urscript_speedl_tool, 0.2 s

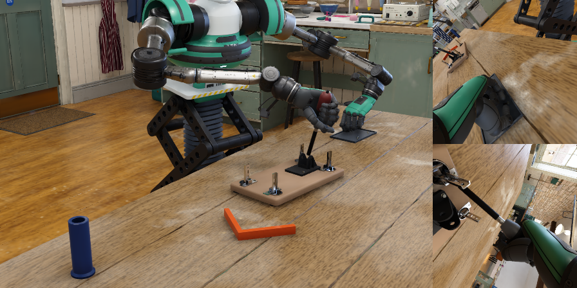R 307 442 1491, 44 46 -77, 82 13 55, 0, tips 35 63 103, 20 37 70, 5 35 70, -9 30 67, -21 29 65. L 464 596 1954, -3 100 6, 81 0 58, 4, tips 17 -33 106, 18 -61 108, 7 -43 75, -10 -40 66, -21 -39 60. Base. Camera 594, 0 31 95, 100 1 0

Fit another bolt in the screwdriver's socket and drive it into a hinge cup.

speedl(in_tool([0.000, 0.000, 0.000, 0.00, 0.00, 0.00]), a=5) # right
rq_move(255) # right
set_thumb([0.000, 0.000, 0.000]) # right
set_index([0.000, 0.000, 0.000]) # right
set_middle([0.000, 0.000, 0.000]) # right
set_ring([0.000, 0.000, 0.000]) # right
set_little([0.000, 0.000, 0.000]) # right
speedl(in_tool([-0.001, 0.000, 0.001, 0.00, 0.00, 0.00]), a=5) # left
rq_move(255) # left
set_thumb([0.000, -0.010, -0.003]) # left
set_index([0.000, 0.016, -0.006]) # left
set_middle([0.000, 0.000, -0.016]) # left
set_ring([0.002, 0.001, -0.012]) # left
set_little([0.000, 0.000, -0.010]) # left
set_base([0.000, 0.000, 0.00])
